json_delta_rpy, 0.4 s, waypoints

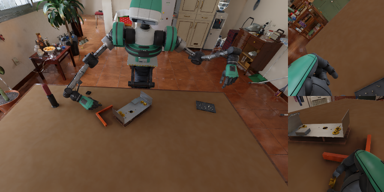R 463 -320 778, -48 52 -70, 71 70 3, 14, tips 13 25 124, 15 64 126, 6 44 66, -10 42 58, -21 41 53. L 442 544 1002, 0 0 -100, -99 17 0, 23, tips 15 -20 125, 15 -73 125, 7 -44 75, -10 -41 66, -21 -39 60. Base. Camera 1155 -37 1515, -74 5 -68, 1 100 7

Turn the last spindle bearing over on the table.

{"right": {"position": {"x": 4.4, "y": -3.8, "z": -2.9}, "rotation": {"roll": -0.1, "pitch": 0.0, "yaw": 0.0}, "grip": 0.00, "thumb": {"thumb_x": 0.0, "thumb_y": 2.7, "thumb_z": 0.0}, "index": {"index_x": 0.6, "index_y": -3.4, "index_z": -0.5}, "middle": {"middle_x": -0.1, "middle_y": 0.2, "middle_z": 0.4}, "ring": {"ring_x": -0.1, "ring_y": 0.1, "ring_z": -0.3}, "little": {"little_x": 0.3, "little_y": 0.0, "little_z": 0.1}}, "left": {"position": {"x": 0.0, "y": -0.4, "z": -0.5}, "thumb": {"thumb_x": 0.0, "thumb_y": -0.1, "thumb_z": 0.0}, "index": {"index_x": -0.2, "index_y": -0.2, "index_z": 0.0}, "middle": {"middle_x": 0.0, "middle_y": 0.0, "middle_z": 0.1}, "ring": {"ring_x": 0.0, "ring_y": -0.1, "ring_z": 0.4}, "little": {"little_x": -0.1, "little_y": -0.1, "little_z": 0.1}}, "base": {"forward": 0.0, "left": 0.5, "turn_left": 0.0}}
